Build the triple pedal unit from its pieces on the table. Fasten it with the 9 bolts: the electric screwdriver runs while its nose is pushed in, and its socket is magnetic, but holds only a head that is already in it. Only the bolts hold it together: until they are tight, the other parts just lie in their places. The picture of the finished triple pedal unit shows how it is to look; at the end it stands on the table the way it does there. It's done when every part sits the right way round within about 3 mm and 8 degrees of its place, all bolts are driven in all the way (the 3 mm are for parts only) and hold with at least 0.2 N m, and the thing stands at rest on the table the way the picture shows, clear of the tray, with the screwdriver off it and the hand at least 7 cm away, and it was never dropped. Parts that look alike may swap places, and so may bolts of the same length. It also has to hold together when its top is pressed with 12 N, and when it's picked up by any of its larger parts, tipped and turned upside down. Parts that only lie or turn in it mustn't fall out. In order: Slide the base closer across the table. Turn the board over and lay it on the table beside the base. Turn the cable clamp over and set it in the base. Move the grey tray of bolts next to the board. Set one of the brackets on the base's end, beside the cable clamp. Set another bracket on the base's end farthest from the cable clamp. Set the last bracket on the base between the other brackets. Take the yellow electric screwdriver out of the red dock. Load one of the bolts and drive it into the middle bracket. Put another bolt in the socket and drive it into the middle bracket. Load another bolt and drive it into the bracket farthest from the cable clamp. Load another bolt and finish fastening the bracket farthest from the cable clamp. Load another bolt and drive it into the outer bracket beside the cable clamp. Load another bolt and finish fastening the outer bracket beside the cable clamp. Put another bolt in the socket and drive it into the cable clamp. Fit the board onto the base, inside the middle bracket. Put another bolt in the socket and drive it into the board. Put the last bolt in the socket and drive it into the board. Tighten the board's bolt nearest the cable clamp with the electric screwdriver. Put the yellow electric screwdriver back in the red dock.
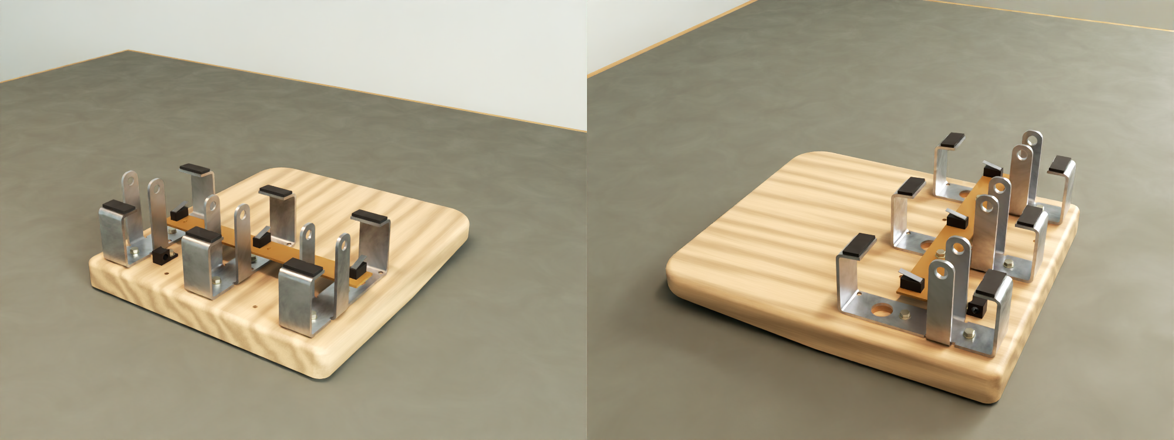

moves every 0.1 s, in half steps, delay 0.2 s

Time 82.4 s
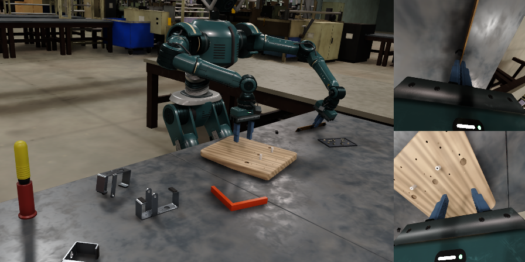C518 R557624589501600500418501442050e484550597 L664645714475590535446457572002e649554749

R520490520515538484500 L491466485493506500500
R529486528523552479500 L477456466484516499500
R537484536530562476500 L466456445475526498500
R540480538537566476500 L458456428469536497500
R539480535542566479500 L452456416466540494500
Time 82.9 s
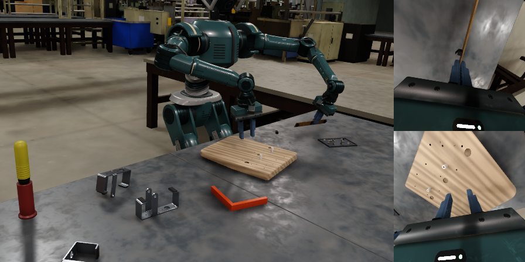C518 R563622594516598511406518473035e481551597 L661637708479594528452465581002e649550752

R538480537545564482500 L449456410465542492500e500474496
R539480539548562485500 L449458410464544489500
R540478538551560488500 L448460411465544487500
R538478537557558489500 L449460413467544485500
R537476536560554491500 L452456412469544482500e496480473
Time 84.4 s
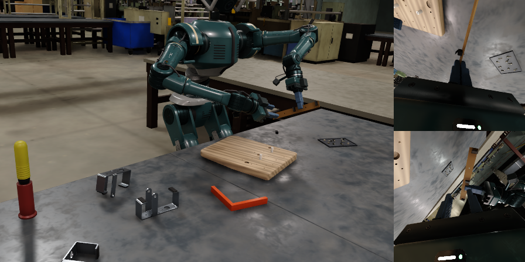C518 R591605621580529553469444577035e475569601 L623603640520586453565524572002e644533729

R534500524513504501500 L481480464492514483500
R525500516 L490490482494506491500
R514502511500500500500 L496496495498502496500
R506502506
L502500501
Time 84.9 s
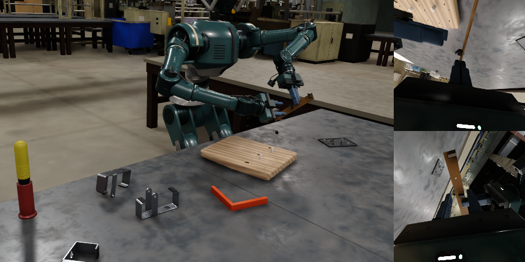C518 R600603629583516554474426562035e482575602 L615595627527575440581515556002e639530718

hold
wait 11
R502500501
R507502504501498498500
R513506509502498497500
R525508514504498498500
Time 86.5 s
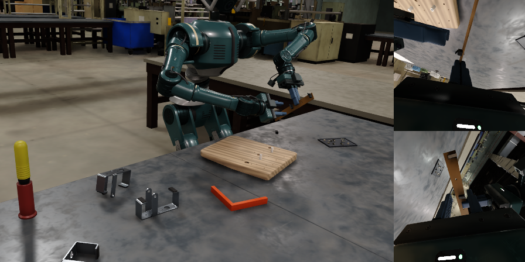C518 R601604629583516554474426562035e483576603 L615595627527575440581515556002e639530718

R528506516
R525506516501498498500
R518504512
R510502507500500500500
hold
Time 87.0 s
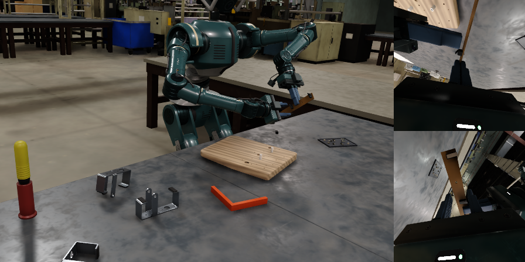C518 R606605633582513556471425560035e489579604 L615595627528575440581515556002e639530718

hold
R500500500500500500465
hold
hold
hold
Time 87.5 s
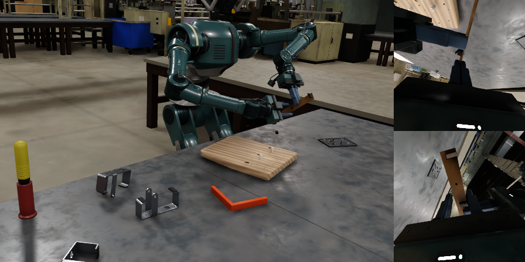C518 R608605634582513556471425560030e490579604 L615595627527575440581515556002e639530718

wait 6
L500500500500500500514
L500500500500500500513
hold
hold
hold
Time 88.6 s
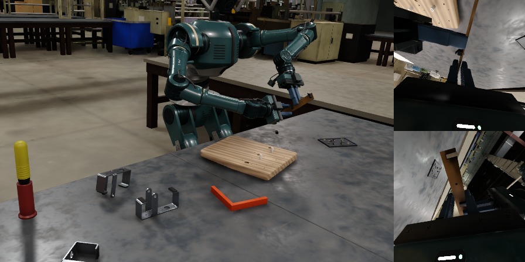C518 R608605634582513556471425560026e490579604 L615595627527575440581515556013e639530718

hold
L499498502
L498492506
L496484514
L491474521
L489470524
L491476521
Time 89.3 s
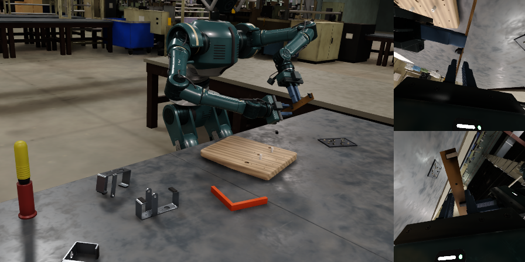C518 R608605634582513556471425560026e490579604 L614594628527575440581515556015e639529720

L495486511
L498494503
L499498502
hold
L500500500
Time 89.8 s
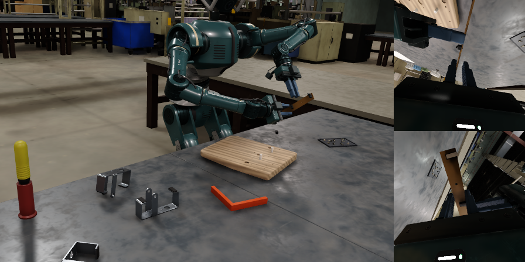C518 R608605634582513556471425560026e490579604 L613588633527575440581515556015e640525723

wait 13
R500500500497500501500 L503500502
R501502503491500499500 L507500507501498503500
R501508506478496498500 L518498524503492509500
R500516507461492494500 L534494543505484518500
R501524510445488493500 L549492560508476524500
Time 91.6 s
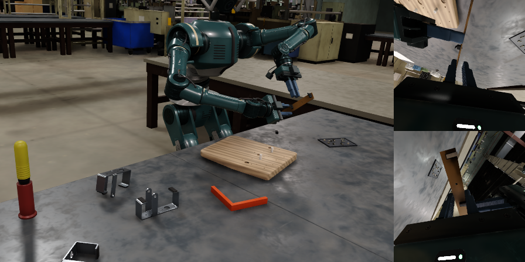C518 R608605634582514556471426561026e490579604 L613589633527575440581515556015e640525724

R501530513433482493500 L559490574513470528500e518494579
R501534513426476493500 L563490579515466529500
R499534513423472493500 L566494583515464529500
R500532512425468494500 L564496577513466528500
R500534512428462497500 L558494569514470523500e506504561
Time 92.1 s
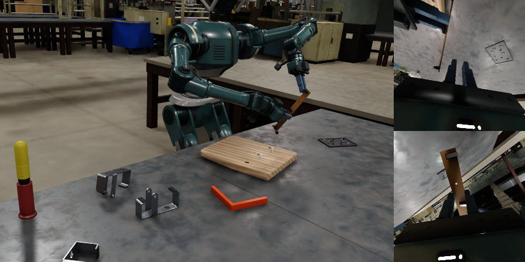C518 R608611636577535554459463583026e495570600 L625587648523584451564525573015e645525742

R498534511431458496500 L546494551511476516500
R496534509435454498500 L528496530508484510500
R495534511437450502500 L513500513
R496532509438448503500 L505500503502498501500
R496532509442444505500 L500500500
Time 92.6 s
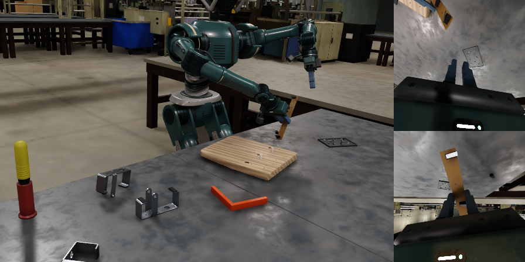C518 R608620639560567543427524564026e508553599 L639585666515593467535526590015e647527756

R496532509445442507500
R496530509449438510500
R495530508452436512500 L500500500
R495530508457434515500
R493528510461432516500
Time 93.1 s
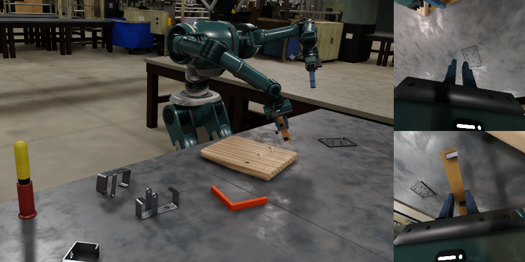C518 R608628642537589527408539499026e525545605 L640585666515593468534526590015e647527757

R493528510466432519500
R495528508470432521500
R496528509477442521500
R496530507482456517500
R498532503489472510500
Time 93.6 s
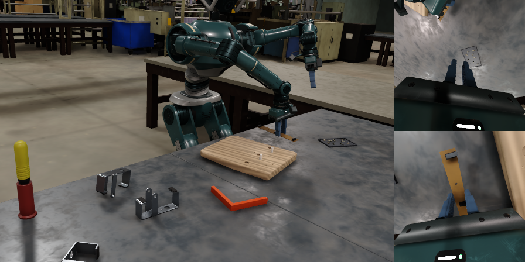C518 R607636645510599508426513434026e540545615 L640585666515593468535526590015e647527757

R499530502495486504500
R500524500499496502500
R500514500
R500506500
hold
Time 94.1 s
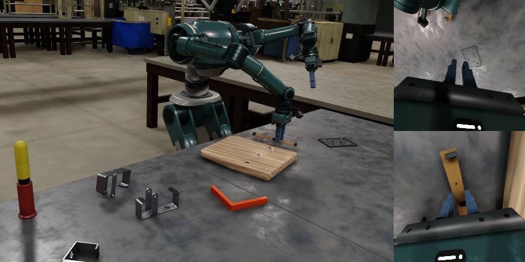C518 R606644647500600500443500418026e546550621 L640585666515593468535526590015e647527757

hold
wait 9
R500502500
R499504502
R499506502
R499508502
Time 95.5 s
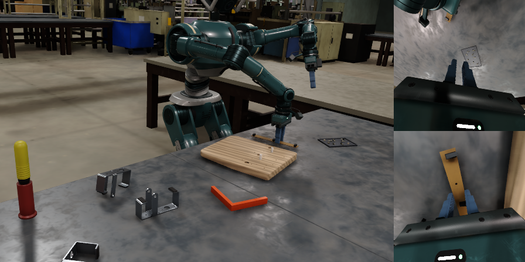C518 R606645647500600500443500418026e546551621 L640585666515593468535526590015e647527757

R500510500
R500508500
R499506502
hold
hold
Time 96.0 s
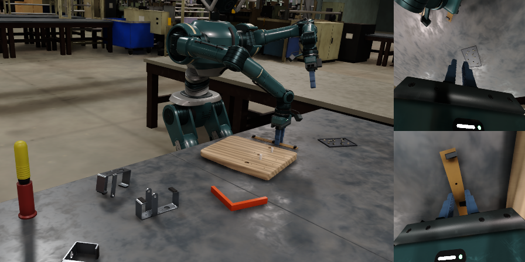C518 R606647647500600500443500418026e546552621 L640585666515593468535526590015e647527757

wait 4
R498502499500500500515
R498502499500500500510
hold
hold
hold
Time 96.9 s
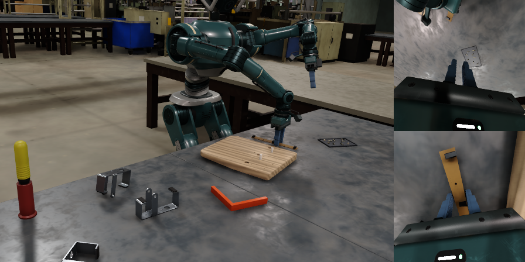C518 R606648647500600500443500418035e546552621 L640585666515593468535526590015e647527757

hold
R502496501
R500492500e505488503
R500484500
R500470500
R501454498
R501436498
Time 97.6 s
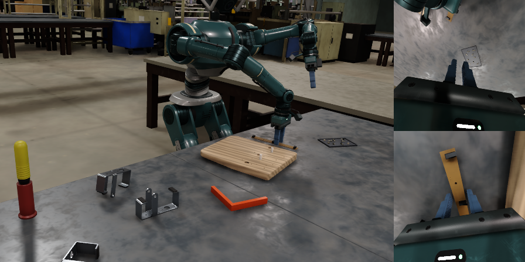C518 R606646647500600500443500418036e547550622 L640585666515593468535526590015e647527757

R501420498
R500408500
R499406502
R500418500499500502500
R500438500
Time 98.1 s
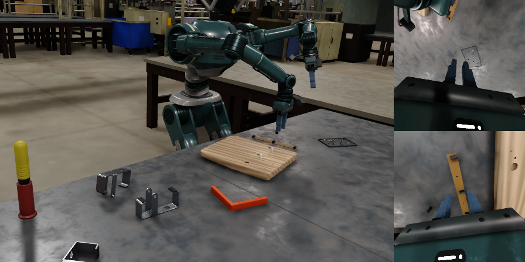C518 R606627647501600500443500418036e543538619 L640585666515593468535526590015e647527757

R500462500
R500482500
R502494501
hold
R500500500
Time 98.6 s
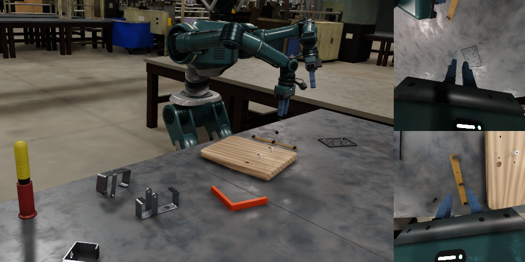C518 R606613647500600499443499418036e541530618 L640585666515593468535526590015e647527757

hold
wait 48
R498498499 L499502502501502498540
R493496493500502500500 L493508503503506499540
R481492481500506500500 L486524507507514497540
R466484464500512500500 L474546514512528496500
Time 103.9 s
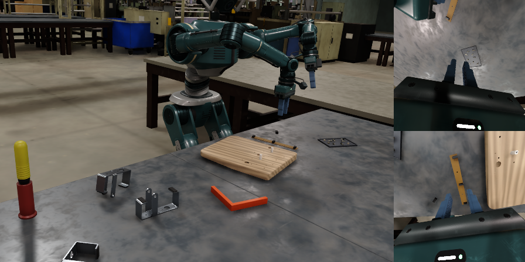C518 R605612647500600499443499418036e541530618 L640585666515594468536525590021e647527757

R451476447500516500500 L464566519516540494500
R440468435500518500500 L454582523520550494500e504518476
R439468437500518500500 L450590525523558494500
R447472446500516500500e435476475 L450590530522560495500
R461480461500512500500 L451590532521560497500
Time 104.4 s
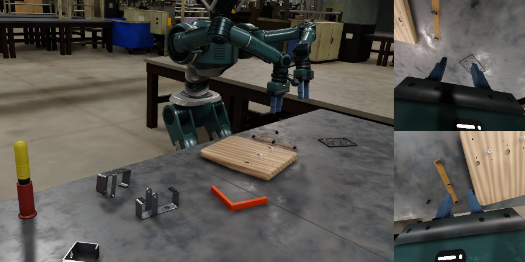C518 R594606634501600499432500426036e529525611 L631601671510597477565511575057e648530753

R479490477502508501500 L449590534520560499500
R492498490 L448590528519558500500e499530457
L450590525517556504500
L457584522515548503500
L468570517511536502500
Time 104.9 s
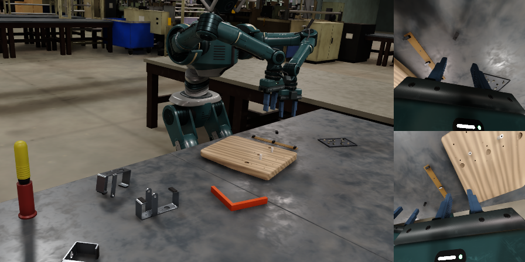C518 R587603626500600500427500432036e518522606 L617626678503600493596499530057e648538743

R500500500 L479550510508522503500
L491528503503510502500
L496512502
hold
L500500500
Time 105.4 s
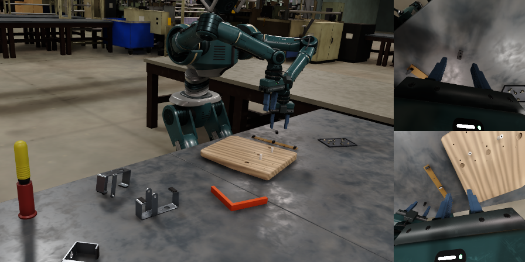C518 R587603626500600500427500432036e518522606 L611640681500600500600500506057e647547735

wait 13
L500500500500500500463
L500504500
L499510497
L498520499500502500500
L500528500
